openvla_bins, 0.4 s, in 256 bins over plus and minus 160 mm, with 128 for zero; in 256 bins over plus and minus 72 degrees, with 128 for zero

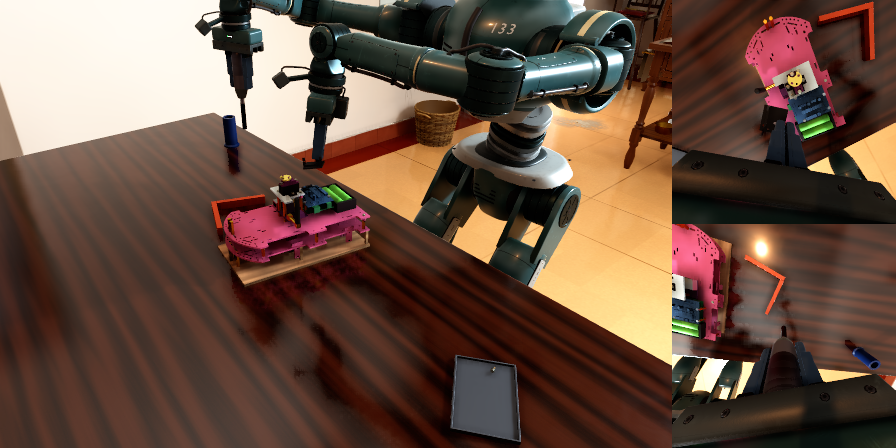R -221 -330 1223, 0 86 51, -85 -27 46, 31. L -35 -140 1027, -13 88 46, 13 -44 89, 1. Base. Camera 634, 0 -86 -51

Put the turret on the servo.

128 128 128 128 128 128 1 86 128 145 131 83 114 1 128 128 128
